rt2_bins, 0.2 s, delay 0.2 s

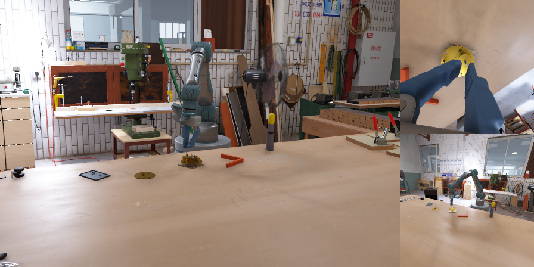R 471 -299 95, -6 -5 -100, -86 -50 8, 14. Base. Camera 2068 -943 534, -89 40 -22, 41 91 1

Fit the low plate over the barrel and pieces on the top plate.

0 128 128 128 128 128 128 215 128 128 128
